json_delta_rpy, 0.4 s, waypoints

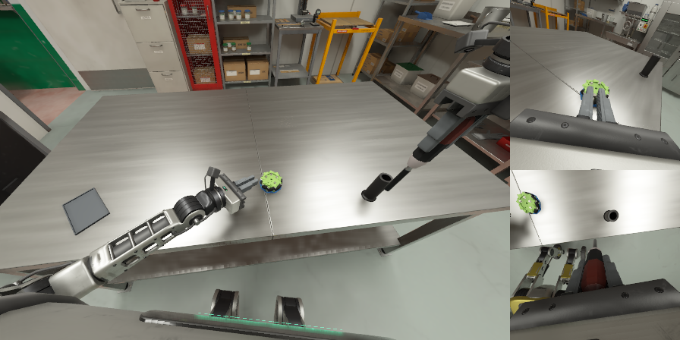R 385 -306 311, 0 0 -100, 30 -95 0, 30. L 439 43 78, 69 -69 -24, -71 -71 1, 8. Base. Head 5 50. Camera 117 7 519, 64 6 -77, 9 -100 0

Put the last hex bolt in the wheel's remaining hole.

{"right": {"position": {"x": -0.2, "y": -0.1, "z": 0.9}, "grip": 0.18}, "left": {"position": {"x": -32.0, "y": -38.7, "z": -0.3}, "rotation": {"roll": -5.7, "pitch": -2.4, "yaw": 5.3}, "grip": 0.00}}
